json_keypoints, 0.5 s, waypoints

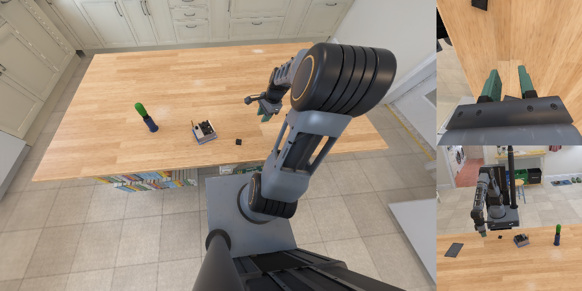R 422 -102 113, -7 8 -99, 98 19 -5, 34. Base. Camera 4 159 654, 47 -5 -88, -11 -99 0
{"arm": {"points": [429.4, -111.7, 232.7, 395.1, -106.7, 114.7, 448.0, -96.4, 112.1]}, "base": [0.0, 0.0, 0.000]}

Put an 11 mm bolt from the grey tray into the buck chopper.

{"arm": {"points": [436.0, -287.5, 201.5, 403.3, -276.0, 83.5, 456.1, -264.9, 82.2]}, "base": [0.1, 0.0, -0.001]}
